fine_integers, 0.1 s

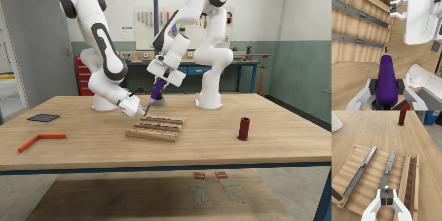R 446 -72 865, 0 83 -56, 100 0 0, 2. L 299 14 967, 12 -47 -87, -4 -88 47, 34. Camera 1343 5 1186, -94 4 -33, 4 100 0
44576,-7221,86504,-16359,-16335,-8598,158,29851,1409,96741,26416,-126,1681,3353

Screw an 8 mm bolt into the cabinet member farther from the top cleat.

44572,-7201,86512,-16356,-16335,-8598,30,32690,2027,99388,26531,-58,1347,8
